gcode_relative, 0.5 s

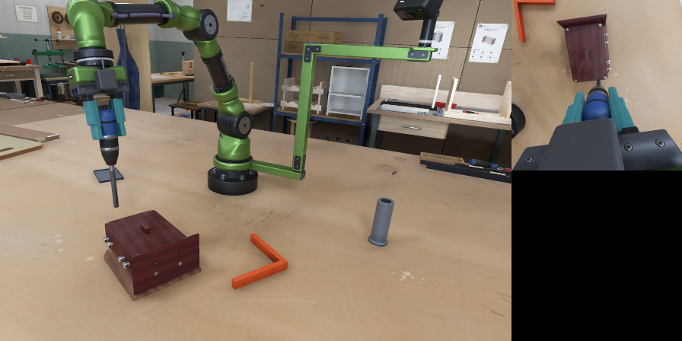R 462 -28 275, 7 21 -98, 95 -33 0, 36. Camera 928 512 450, -85 -39 -35, -44 90 5

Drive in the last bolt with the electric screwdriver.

G91 G1 X14.5 Y-7.3 Z2.3 A0.0 B0.2 C-0.5 S26.1
